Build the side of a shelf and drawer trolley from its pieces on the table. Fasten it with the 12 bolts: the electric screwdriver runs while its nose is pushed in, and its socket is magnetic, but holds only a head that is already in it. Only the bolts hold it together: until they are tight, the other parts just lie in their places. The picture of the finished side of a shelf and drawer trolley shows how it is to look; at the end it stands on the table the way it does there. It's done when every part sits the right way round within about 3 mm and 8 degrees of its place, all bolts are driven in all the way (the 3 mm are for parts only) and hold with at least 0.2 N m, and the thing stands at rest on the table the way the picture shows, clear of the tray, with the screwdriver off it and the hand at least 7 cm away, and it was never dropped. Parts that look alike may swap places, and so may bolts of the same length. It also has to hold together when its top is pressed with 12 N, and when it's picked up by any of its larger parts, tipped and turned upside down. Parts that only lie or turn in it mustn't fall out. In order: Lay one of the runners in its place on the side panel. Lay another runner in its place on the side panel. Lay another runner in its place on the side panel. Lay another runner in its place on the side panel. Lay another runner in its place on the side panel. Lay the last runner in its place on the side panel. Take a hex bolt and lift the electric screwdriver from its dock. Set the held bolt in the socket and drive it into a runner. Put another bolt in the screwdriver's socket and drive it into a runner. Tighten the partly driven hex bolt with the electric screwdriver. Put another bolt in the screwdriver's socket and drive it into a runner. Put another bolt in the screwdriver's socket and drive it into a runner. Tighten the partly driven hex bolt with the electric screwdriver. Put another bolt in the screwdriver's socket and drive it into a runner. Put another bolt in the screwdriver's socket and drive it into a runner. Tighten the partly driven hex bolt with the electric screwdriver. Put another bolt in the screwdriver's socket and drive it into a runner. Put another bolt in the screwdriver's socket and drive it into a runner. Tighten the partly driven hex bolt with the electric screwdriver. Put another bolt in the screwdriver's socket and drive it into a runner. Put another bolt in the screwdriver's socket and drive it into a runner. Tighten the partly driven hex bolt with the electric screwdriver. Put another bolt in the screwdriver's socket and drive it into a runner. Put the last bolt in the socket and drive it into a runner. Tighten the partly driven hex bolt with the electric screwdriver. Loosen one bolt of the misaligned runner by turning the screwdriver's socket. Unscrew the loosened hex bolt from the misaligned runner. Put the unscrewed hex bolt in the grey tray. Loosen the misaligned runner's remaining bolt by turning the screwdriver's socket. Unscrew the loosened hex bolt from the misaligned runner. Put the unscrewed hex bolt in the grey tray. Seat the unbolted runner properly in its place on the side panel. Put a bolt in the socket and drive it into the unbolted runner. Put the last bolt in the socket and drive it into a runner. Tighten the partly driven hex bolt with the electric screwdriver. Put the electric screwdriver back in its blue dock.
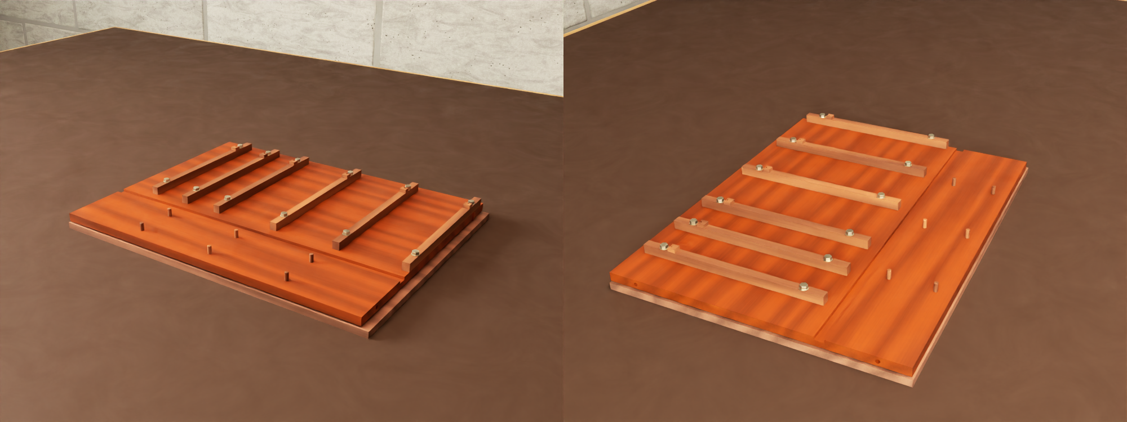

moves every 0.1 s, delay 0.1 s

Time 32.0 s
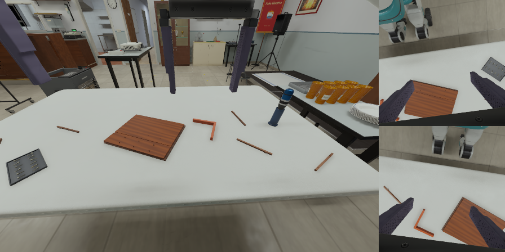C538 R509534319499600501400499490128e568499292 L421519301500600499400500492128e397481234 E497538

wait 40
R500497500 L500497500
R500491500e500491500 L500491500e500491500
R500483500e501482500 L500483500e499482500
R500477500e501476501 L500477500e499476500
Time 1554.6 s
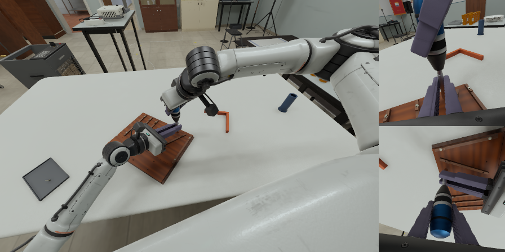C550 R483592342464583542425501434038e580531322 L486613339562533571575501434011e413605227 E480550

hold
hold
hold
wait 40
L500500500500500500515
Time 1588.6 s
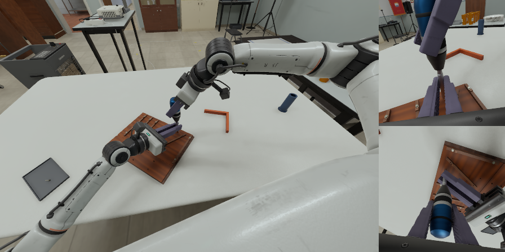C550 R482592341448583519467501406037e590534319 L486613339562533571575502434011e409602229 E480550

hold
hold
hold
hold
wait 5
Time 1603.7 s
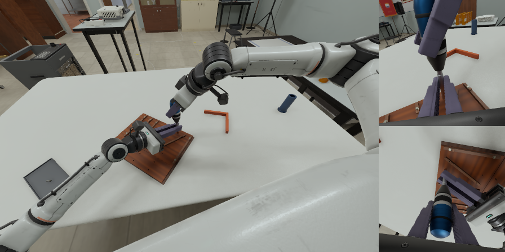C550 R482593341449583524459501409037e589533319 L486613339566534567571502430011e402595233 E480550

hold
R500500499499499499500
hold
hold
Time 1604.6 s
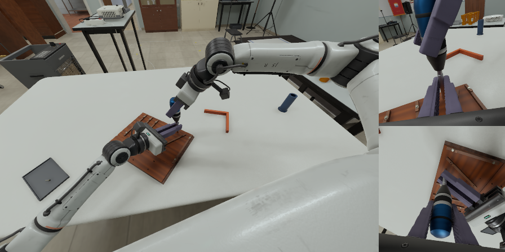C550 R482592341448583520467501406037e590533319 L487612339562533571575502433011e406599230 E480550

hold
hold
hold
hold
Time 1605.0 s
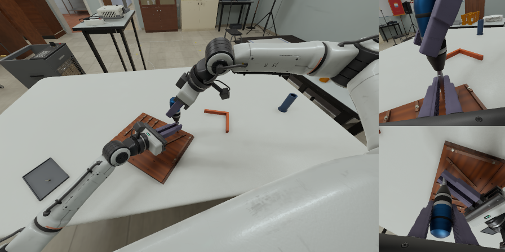C550 R482592341448583520467501406037e590533319 L487612339562533571575502433011e406599230 E480550

hold
hold
hold
hold
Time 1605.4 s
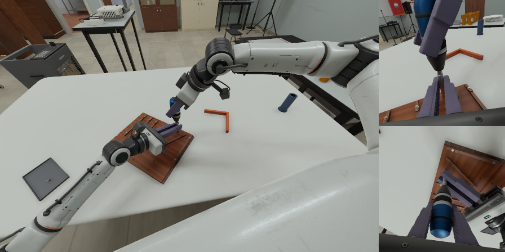C550 R482592341448583519467501406037e590533319 L487612339562533571575502433011e406599230 E480550

hold
hold
hold
hold
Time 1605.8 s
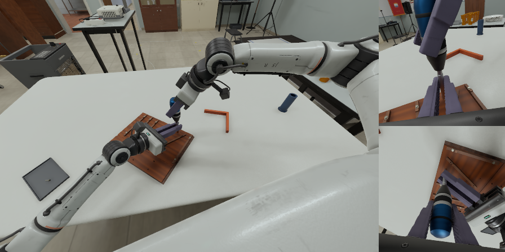C550 R482592341448583520467501406037e590533319 L487612339562533571575502433011e406599230 E480550

hold
hold
hold
hold
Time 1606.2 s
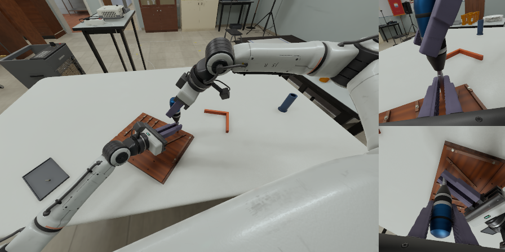C550 R482592341448583520467501406037e590533319 L487612339562533571575502433011e406599230 E480550

hold
hold
hold
hold
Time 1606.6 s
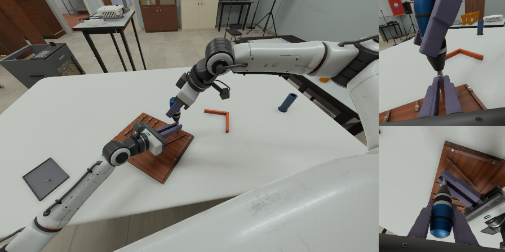C550 R482592341448583519467501406037e590533319 L487612339562533571575502433011e406599230 E480550

hold
hold
hold
hold
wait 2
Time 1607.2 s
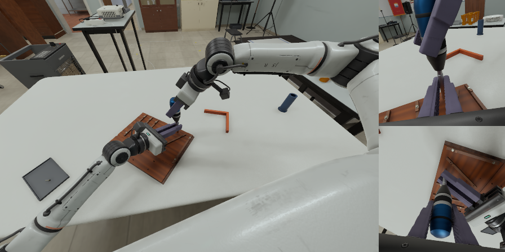C550 R482592341448583520467501406037e590533319 L487612339562533571575502433011e406599230 E480550

hold
hold
hold
hold
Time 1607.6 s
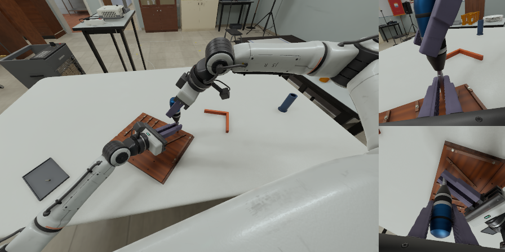C550 R482592341448583520467501406037e590533319 L487612339562533571575502433011e406599230 E480550

hold
hold
hold
hold
hold
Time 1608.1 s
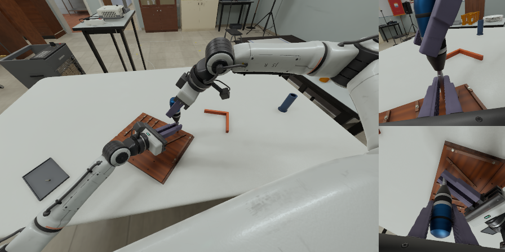C550 R482592341448583519467501406037e590533319 L487612339562533571575502433011e406599230 E480550

hold
hold
hold
hold
L499501500499499500515
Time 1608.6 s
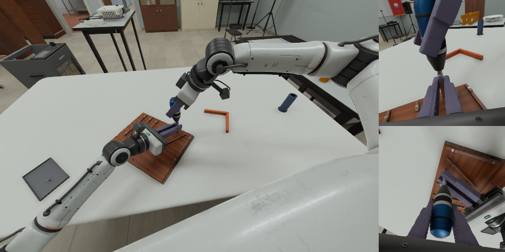C550 R482592341448583520467501406037e590533319 L487612339562533571575502433011e406599230 E480550

L499501500499499500509
R501499499
hold
L501499500500502500500
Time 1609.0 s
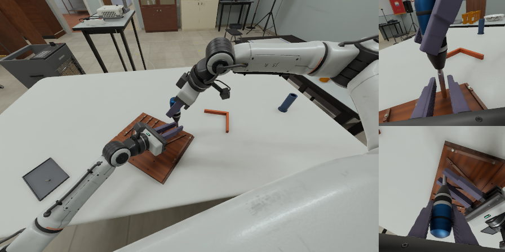C550 R482592341447583519467501406037e591533318 L486613339562534571575501434026e407600230 E480550

L502499499500509500500e492490509
L502500498500515500500e490485514
L501500499500517500500
L500499499500517500500
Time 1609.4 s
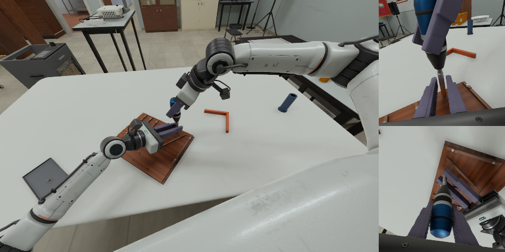C550 R482592340448583519467501406037e591533318 L486613339572534561564501423020e404596233 E480550

L501499498500517499500
L501499498500518499500
L501499498500518500500
L501499498500517500500
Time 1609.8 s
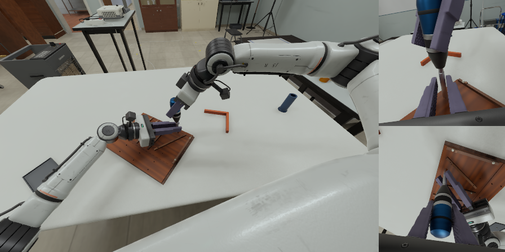C550 R482592340448583519467501406037e591533318 L486613338586533539541501409020e405592241 E480550

L501500497500517500500
L500500498500517501500
L501500498500517501500
L501500498500516500500
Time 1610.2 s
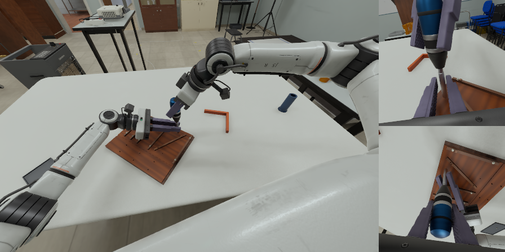C550 R482592340448583519467501406037e591533318 L486613338593533515516501401020e412587253 E480550

L500500499500509500500
L500500499
L500500499500500501500
L500501500500500501480
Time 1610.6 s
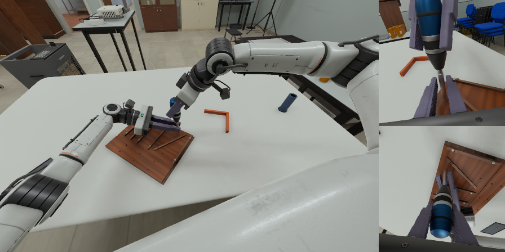C550 R482592340448583519467501406037e591533318 L486613338594533504504501400020e417582261 E480550

hold
hold
hold
hold
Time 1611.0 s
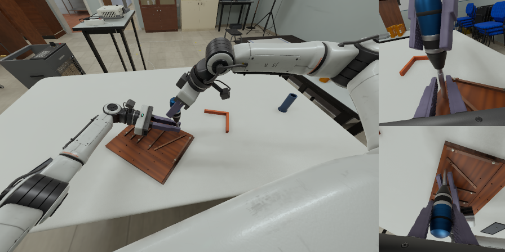C550 R482592340448583519467501406037e591533318 L486613338594534504504501400014e417582261 E480550

hold
R500500500
hold
hold
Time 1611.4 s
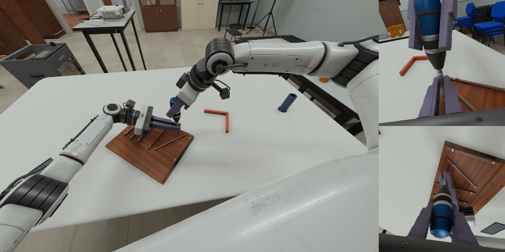C550 R482592341448583519467501406037e590533319 L486613338594534504504501400010e417582261 E480550

hold
hold
hold
hold
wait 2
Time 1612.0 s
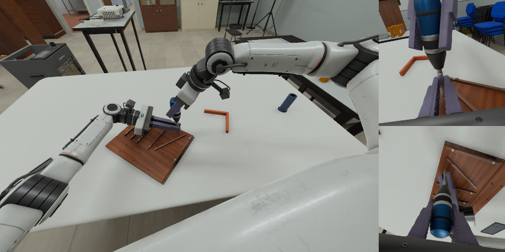C550 R482592341448583519467501406037e590533319 L486613338594534504504501400011e417582261 E480550

hold
hold
hold
hold
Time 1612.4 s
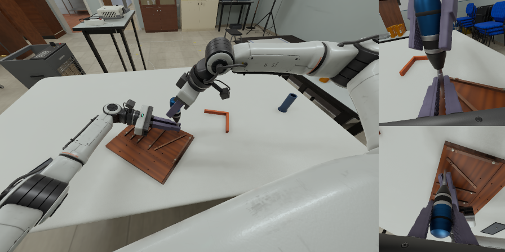C550 R482592341448583519467501406037e590533319 L486613338594534504504501400011e417582261 E480550

hold
hold
hold
hold
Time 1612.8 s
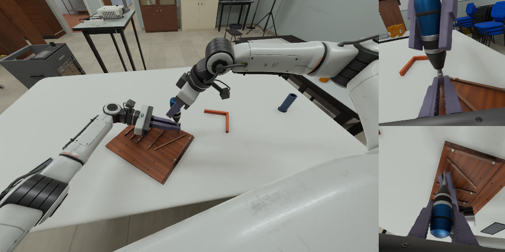C550 R482592341448583519467501406037e590533319 L486613338594534504504501400011e417582261 E480550

hold
hold
hold
hold
hold
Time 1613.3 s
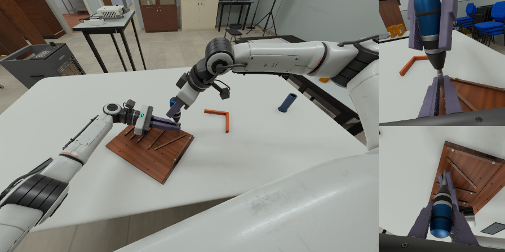C550 R482592341448583519467501406037e590533319 L486613338594534504504501400011e417582261 E480550

hold
hold
hold
hold
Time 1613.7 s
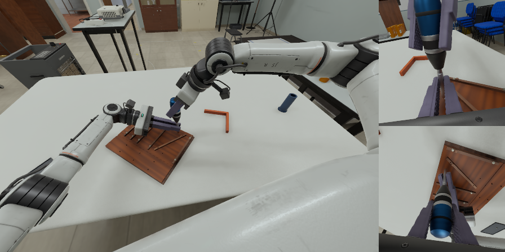C550 R482592341448583519467501406037e590533319 L486613338594534504504501400011e417582261 E480550

hold
hold
hold
hold
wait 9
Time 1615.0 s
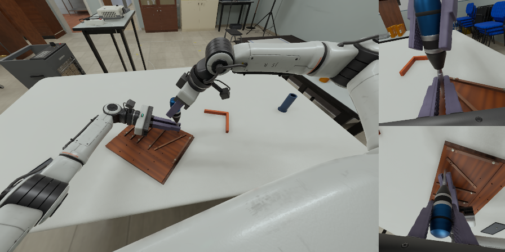C550 R482592341448583519467501406037e590533319 L486613338594534504504501400011e417582261 E480550

hold
hold
hold
hold
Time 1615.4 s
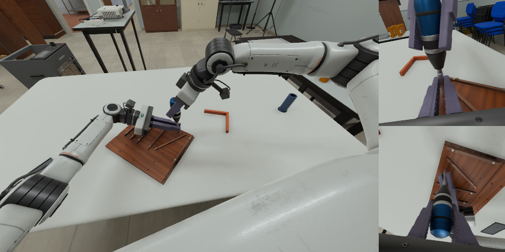C550 R482592341448583519467501406037e590533319 L486613338594534504504501400011e417582261 E480550

hold
hold
hold
hold
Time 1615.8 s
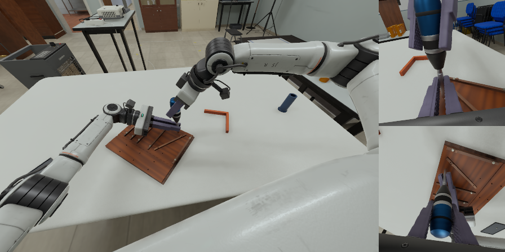C550 R482592341448583519467501406037e590533319 L486613338594534504504501400011e417582261 E480550

hold
hold
L500500501500495500500
L500500502500490500500
L499500503500488499500
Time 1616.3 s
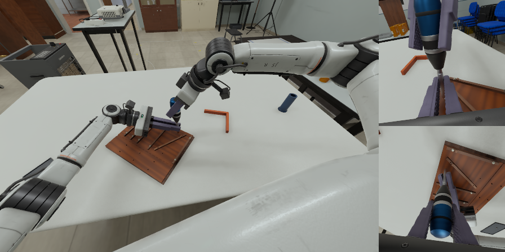C550 R482592341448583519467501406037e590533319 L486613338594534509509501400011e416583260 E480550

L500500503500487499500
L500501503500487500500e484511479
L500501503500487500500
L500501503500487500500
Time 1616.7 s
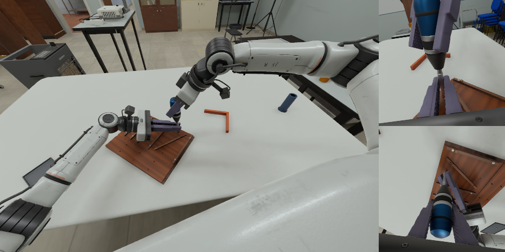C550 R482592341448583519467501406037e590533319 L486613338590534527528501404011e409589250 E480550

L499501503500487499500
L499500503500487499500
L499500503500487500500
L499500503500487500500
